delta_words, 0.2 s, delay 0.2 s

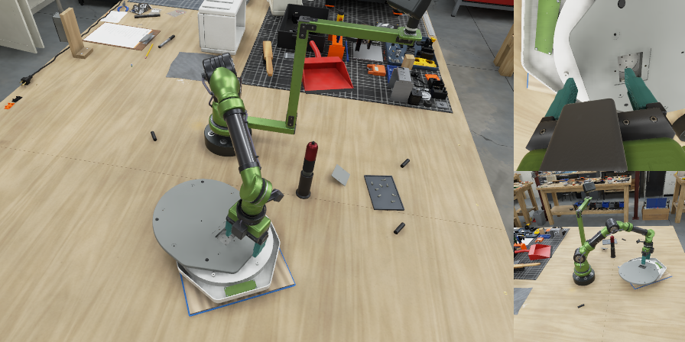R 4 821 570, -10 99 8, -79 -13 60, 79. Camera 896, 3 70 71, 100 -5 0

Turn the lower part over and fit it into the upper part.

R left 2 down 20 away 2 ccw 1
